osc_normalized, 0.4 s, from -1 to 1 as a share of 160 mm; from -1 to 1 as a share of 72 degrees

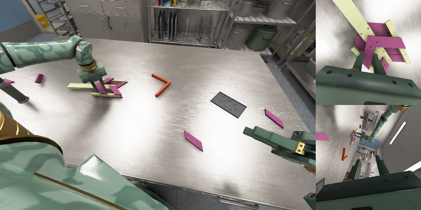R 419 -99 207, 0 100 0, -50 0 87, 42. L 426 537 39, -1 -1 -100, 93 -38 0, 27. Base. Head 31 52. Camera 184 39 485, 53 32 -79, 51 -86 0

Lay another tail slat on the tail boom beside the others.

[0.000, 0.000, 0.000, 0.000, 0.000, 0.000, 0.24, 0.001, 0.002, -0.003, 0.001, 0.001, 0.001, 0.24, 0.000, 0.000, 0.000, 0.000, 0.000]
